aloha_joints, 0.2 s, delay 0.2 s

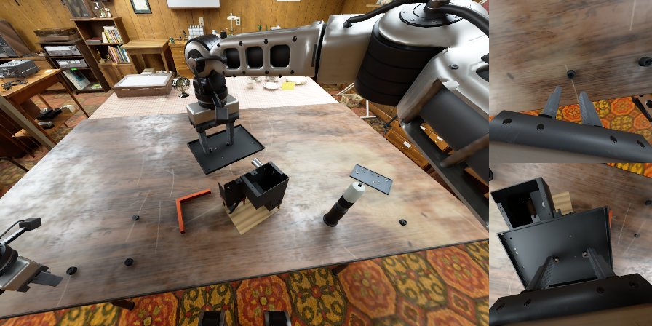R joints 105 -4 -105 66 -70 82 -147, 471 71 271, 0 1 -100, -55 84 0, 64. L joints 74 107 -115 112 -102 51 -7, 200 501 55, 0 0 -100, -26 -97 0, 34. Torso joints 444. Base. Head 0 46. Camera 121 0 559, 70 0 -72, 0 -100 0
[1.292, 1.872, -2.014, 1.951, -1.781, 0.883, -0.131, 0.30, 1.835, -0.063, -1.829, 1.144, -1.215, 1.434, -2.570, 0.58, 0.444, 0.000, 0.000, 0.000, 0.000, 0.801]

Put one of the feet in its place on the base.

[1.291, 1.853, -2.018, 1.940, -1.779, 0.877, -0.122, 0.30, 1.838, -0.065, -1.828, 1.142, -1.214, 1.438, -2.570, 0.49, 0.445, 0.000, 0.000, 0.000, 0.000, 0.801]
